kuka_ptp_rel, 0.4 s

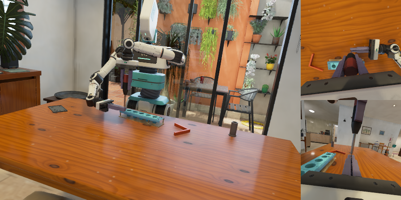R joints 40 23 -59 60 -31 56 -110, 520 42 104, 9 100 0, 100 -9 0, 3. L joints 95 13 -82 71 -88 100 61, 521 48 244, -1 0 -100, 2 -100 0, 34. Torso joints 358. Base. Camera 1725 634 500, -92 -32 -23, -35 93 10

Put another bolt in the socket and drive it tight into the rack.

R: PTP_REL {A1 -0.09, A2 -0.05, A3 0.10, A4 -0.15, A5 0.14, A6 0.13, A7 -0.05}
R: GRIP(5.4)
L: PTP_REL {A1 -0.68, A2 0.13, A3 -0.37, A4 0.30, A5 -0.44, A6 -0.70, A7 0.06}
L: GRIP(0.0)
